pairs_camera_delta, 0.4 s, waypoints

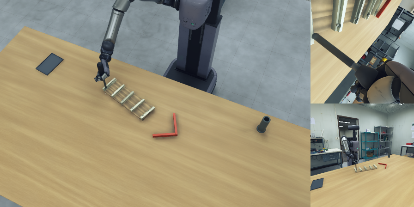R -318 -127 1755, -71 70 2, 65 68 -34, 0, tips 12 40 100, 19 37 103, 4 31 98, -9 34 66. Base. Camera 1552, -1 -53 -85

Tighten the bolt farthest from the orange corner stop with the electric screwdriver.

position x=+0 y=+2 z=+3 rotation rx=+0.0 ry=-0.1 rz=+0.2 thumb thumb_x=+0 thumb_y=+17 thumb_z=-8 index index_x=-7 index_y=-17 index_z=-10 middle middle_x=-1 middle_y=-3 middle_z=-2 ring ring_x=+0 ring_y=+0 ring_z=-10 | base forward=+0 left=+0 turn_left=+0.0
